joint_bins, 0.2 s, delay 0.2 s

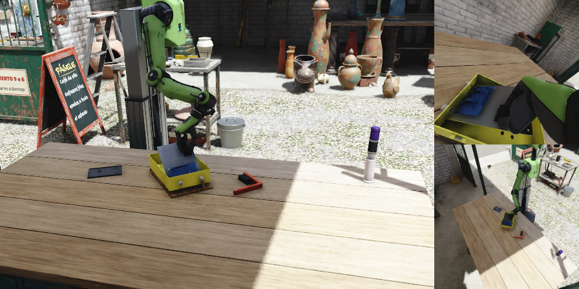R joints 16 36 63 -102 126, 383 -557 894, 6 -10 -99, -78 -63 1, 15, tips 15 25 124, 15 65 125, 7 45 63, -10 43 56. Torso joints 852. Base. Camera 1126 -2127 1590, -33 87 -37, 94 35 -3

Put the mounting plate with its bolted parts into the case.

121 124 132 129 133 1 128 128 128 128 128 128 128 128 128 128 128 128 128 128 128 128
